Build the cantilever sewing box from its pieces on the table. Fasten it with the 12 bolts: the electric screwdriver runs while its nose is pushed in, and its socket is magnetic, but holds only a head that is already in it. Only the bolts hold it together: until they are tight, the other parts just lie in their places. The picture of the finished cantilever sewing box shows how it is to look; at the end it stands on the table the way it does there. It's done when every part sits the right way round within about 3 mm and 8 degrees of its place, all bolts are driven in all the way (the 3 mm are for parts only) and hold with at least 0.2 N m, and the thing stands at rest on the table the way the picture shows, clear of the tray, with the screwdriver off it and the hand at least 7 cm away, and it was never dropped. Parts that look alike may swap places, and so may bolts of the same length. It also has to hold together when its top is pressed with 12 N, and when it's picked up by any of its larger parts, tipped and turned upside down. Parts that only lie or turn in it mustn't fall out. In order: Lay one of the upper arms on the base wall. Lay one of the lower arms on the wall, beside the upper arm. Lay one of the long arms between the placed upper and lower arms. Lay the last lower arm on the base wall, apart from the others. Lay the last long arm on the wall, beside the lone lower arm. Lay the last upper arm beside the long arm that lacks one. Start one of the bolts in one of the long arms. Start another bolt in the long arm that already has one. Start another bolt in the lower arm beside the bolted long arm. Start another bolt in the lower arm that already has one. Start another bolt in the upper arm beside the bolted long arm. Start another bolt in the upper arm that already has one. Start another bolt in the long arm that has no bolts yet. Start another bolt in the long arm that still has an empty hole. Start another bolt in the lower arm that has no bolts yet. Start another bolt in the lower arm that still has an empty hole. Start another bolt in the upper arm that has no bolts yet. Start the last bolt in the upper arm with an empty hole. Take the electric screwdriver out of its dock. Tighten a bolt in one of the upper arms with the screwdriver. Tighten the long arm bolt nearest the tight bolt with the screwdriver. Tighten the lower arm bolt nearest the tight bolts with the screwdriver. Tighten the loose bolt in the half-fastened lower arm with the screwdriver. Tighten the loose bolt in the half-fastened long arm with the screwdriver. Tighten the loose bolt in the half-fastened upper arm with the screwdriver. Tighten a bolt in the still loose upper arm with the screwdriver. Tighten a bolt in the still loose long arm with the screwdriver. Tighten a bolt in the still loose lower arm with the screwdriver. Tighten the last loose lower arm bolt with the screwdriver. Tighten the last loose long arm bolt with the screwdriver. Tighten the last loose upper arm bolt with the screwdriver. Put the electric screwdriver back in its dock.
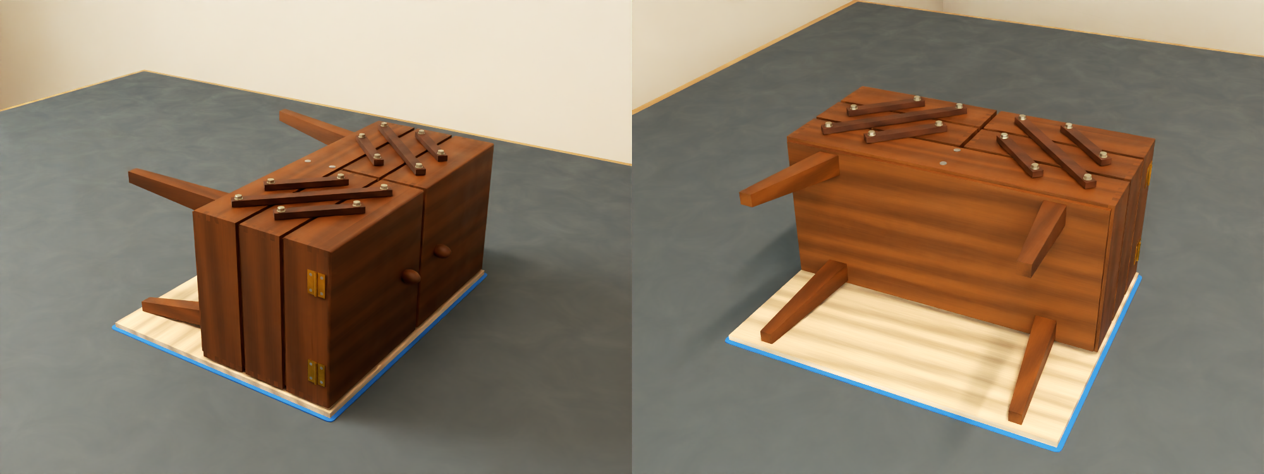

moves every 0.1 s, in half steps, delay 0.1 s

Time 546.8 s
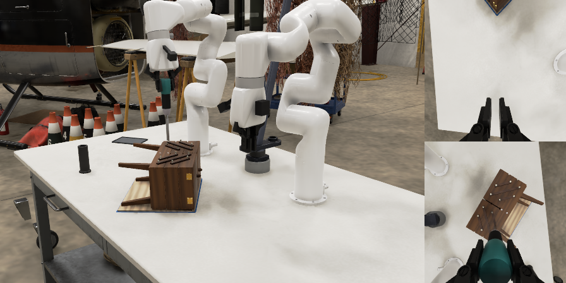C516 R461570658512597479412501452037e499522767 L526594559499600500569501572012e593523642

L504498495498490499500
L503500497
hold
hold
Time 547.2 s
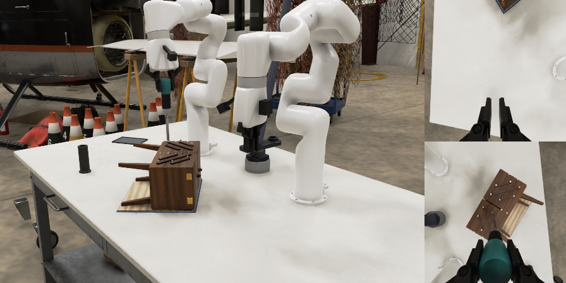C516 R461570658512597479412501452037e499522767 L527594558500600499562501578012e592523643

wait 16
R499500502
R497502503
R495504506
R495504506
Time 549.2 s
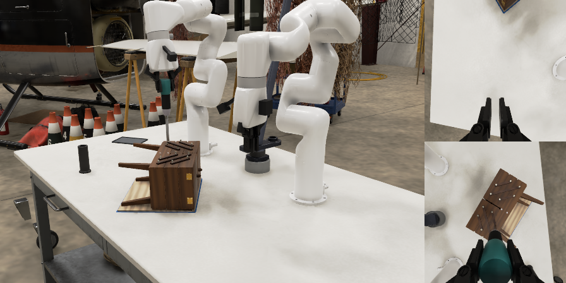C516 R461571658512597479412501452037e499522767 L527594558500600499562501578012e592523642

R495506506
R496506505
R499506502
R500506500
